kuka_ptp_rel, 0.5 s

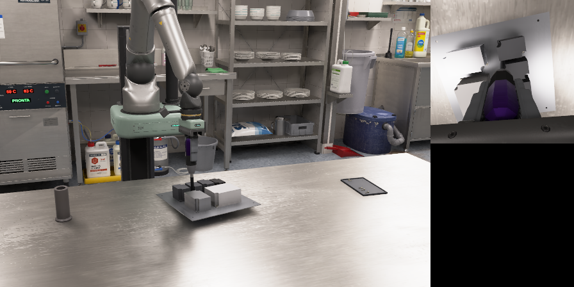R joints 6 32 21 124 -36 23 -50, 475 81 152, 12 -2 -99, -99 -9 -12, 31. Torso joints 584. Base. Camera 1755 -285 595, -90 31 -29, 32 95 2

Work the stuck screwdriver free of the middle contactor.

PTP_REL {A1 -0.05, A2 0.01, A3 -0.02, A4 -0.01, A5 -0.01, A6 0.01, A7 0.04}
GRIP(0.3)
